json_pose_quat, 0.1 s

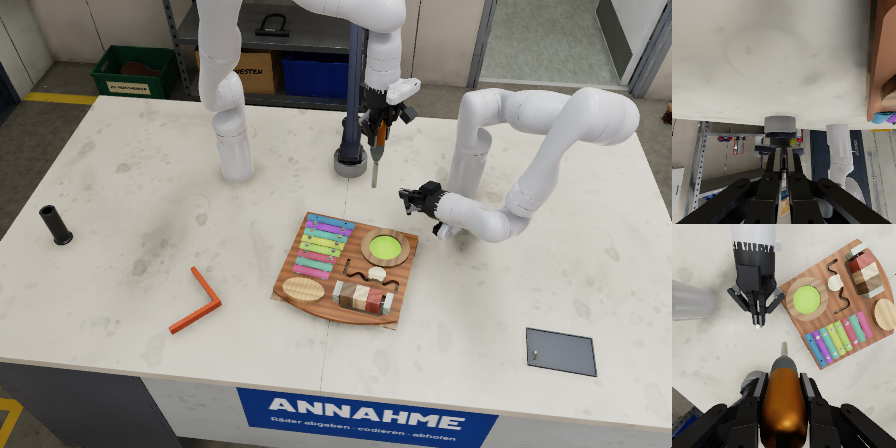R 198 80 294, 1 1 -100, 76 -64 0, 34. L 187 167 89, -64 -64 -42, 71 -71 0, 4. Camera 1191 88 1103, -65 -7 -75, -11 99 0
{"right": {"position": [0.198, 0.080, 0.294], "rotation": [0.003, -0.907, -0.422, -0.005], "gripper": 0.034}, "left": {"position": [0.187, 0.167, 0.089], "rotation": [0.203, 0.779, 0.323, -0.497], "gripper": 0.004}}

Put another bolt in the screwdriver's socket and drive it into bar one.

{"right": {"position": [0.178, 0.123, 0.299], "rotation": [0.006, -0.906, -0.422, -0.007], "gripper": 0.000}, "left": {"position": [0.186, 0.167, 0.089], "gripper": 0.001}}
